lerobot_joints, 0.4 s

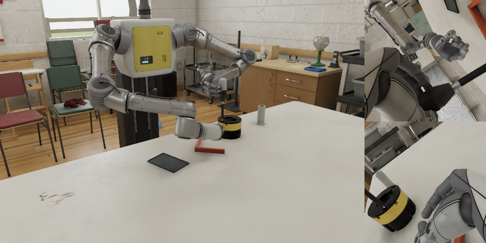R joints 55 35 -65 80 131 -49 -2, 553 39 94, -72 54 -43, 63 77 -10, 0, tips 18 39 122, 19 62 124, 7 47 80, -11 43 71. L joints 29 66 -84 141 -56 -60 13, 469 164 232, 98 17 -11, -17 98 5, 27, tips 15 -27 133, 25 -70 135, 6 -70 135, -11 -69 131. Torso joints 736. Base. Camera 1480 -739 583, -78 52 -35, 56 83 -2
{"right_j1.pos": 54.7, "right_j2.pos": 34.6, "right_j3.pos": -65.2, "right_j4.pos": 80.3, "right_j5.pos": 130.6, "right_j6.pos": -49.2, "right_j7.pos": -2.4, "right_grip.pos": 0, "right_thumb_x.pos": 17.8, "right_thumb_y.pos": 39.3, "right_thumb_z.pos": 122.0, "right_index_x.pos": 19.2, "right_index_y.pos": 61.6, "right_index_z.pos": 123.7, "right_middle_x.pos": 7.2, "right_middle_y.pos": 46.6, "right_middle_z.pos": 79.5, "right_ring_x.pos": -10.9, "right_ring_y.pos": 43.1, "right_ring_z.pos": 71.3, "left_j1.pos": 29.4, "left_j2.pos": 65.6, "left_j3.pos": -84.2, "left_j4.pos": 140.6, "left_j5.pos": -55.8, "left_j6.pos": -60.0, "left_j7.pos": 13.4, "left_grip.pos": 26, "left_thumb_x.pos": 14.7, "left_thumb_y.pos": -26.8, "left_thumb_z.pos": 133.4, "left_index_x.pos": 25.2, "left_index_y.pos": -70.3, "left_index_z.pos": 135.2, "left_middle_x.pos": 6.4, "left_middle_y.pos": -70.0, "left_middle_z.pos": 135.2, "left_ring_x.pos": -10.9, "left_ring_y.pos": -69.2, "left_ring_z.pos": 131.3, "t1.pos": 735.5, "forward.pos": 0.0, "left.pos": 0.0, "turn_left.pos": 0.0}

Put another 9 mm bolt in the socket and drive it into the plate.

{"right_j1.pos": 54.8, "right_j2.pos": 34.7, "right_j3.pos": -65.2, "right_j4.pos": 80.4, "right_j5.pos": 130.6, "right_j6.pos": -49.1, "right_j7.pos": -2.3, "right_grip.pos": 0, "right_thumb_x.pos": 17.8, "right_thumb_y.pos": 39.9, "right_thumb_z.pos": 121.9, "right_index_x.pos": 19.2, "right_index_y.pos": 61.5, "right_index_z.pos": 123.6, "right_middle_x.pos": 7.2, "right_middle_y.pos": 46.6, "right_middle_z.pos": 79.4, "right_ring_x.pos": -11.0, "right_ring_y.pos": 43.1, "right_ring_z.pos": 70.9, "left_j1.pos": 30.2, "left_j2.pos": 65.6, "left_j3.pos": -85.2, "left_j4.pos": 140.1, "left_j5.pos": -55.4, "left_j6.pos": -60.2, "left_j7.pos": 14.1, "left_grip.pos": 12, "left_thumb_x.pos": 7.7, "left_thumb_y.pos": -57.6, "left_thumb_z.pos": 122.6, "left_index_x.pos": 23.6, "left_index_y.pos": -56.2, "left_index_z.pos": 130.5, "left_middle_x.pos": 6.1, "left_middle_y.pos": -61.2, "left_middle_z.pos": 132.0, "left_ring_x.pos": -10.9, "left_ring_y.pos": -64.5, "left_ring_z.pos": 130.3, "t1.pos": 735.0, "forward.pos": 0.0, "left.pos": 0.2, "turn_left.pos": 0.0}
